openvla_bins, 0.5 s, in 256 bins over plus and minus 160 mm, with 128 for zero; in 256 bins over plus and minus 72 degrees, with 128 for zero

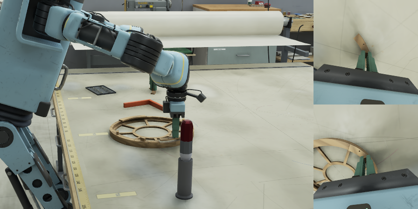R 64 99 1734, -2 96 28, 5 28 -96, 7. L -16 -80 2444, -3 96 28, 90 15 -40, 7. Base. Camera 620, 2 -96 -28

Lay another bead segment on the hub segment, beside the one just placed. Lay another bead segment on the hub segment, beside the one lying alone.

128 132 129 128 128 127 0 128 128 128 128 128 128 0 128 128 128
